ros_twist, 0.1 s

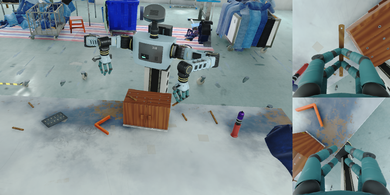R 434 -215 1049, 0 1 -100, -52 -85 -1, 16, tips 19 -16 131, 19 16 131, -19 16 131, -19 -16 131. L 488 342 1009, 1 1 -100, -39 -92 -1, 0, tips 19 6 129, 19 -6 129, -19 -6 130, -19 6 129. Base. Camera 1716 541 1832, -78 -27 -56, -36 93 5

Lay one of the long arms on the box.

right_twist: {linear: {x: -0.044, y: -0.105, z: 0.011}, angular: {x: -0.06, y: -0.05, z: 0.76}}
right_gripper: {position: 0.016}
right_thumb: {thumb_x: 0.000, thumb_y: 0.000, thumb_z: 0.000}
right_index: {index_x: 0.000, index_y: 0.000, index_z: 0.000}
right_middle: {middle_x: 0.000, middle_y: 0.000, middle_z: 0.000}
right_ring: {ring_x: 0.000, ring_y: 0.000, ring_z: 0.000}
left_twist: {linear: {x: -0.028, y: -0.190, z: 0.003}, angular: {x: 0.00, y: 0.00, z: -0.28}}
left_gripper: {position: 0.000}
left_thumb: {thumb_x: 0.000, thumb_y: 0.000, thumb_z: 0.000}
left_index: {index_x: 0.000, index_y: 0.000, index_z: 0.000}
left_middle: {middle_x: 0.000, middle_y: 0.000, middle_z: 0.000}
left_ring: {ring_x: 0.000, ring_y: 0.000, ring_z: 0.000}
cmd_vel: {linear: {x: 0.000, y: 0.000}, angular: {z: 0.00}}
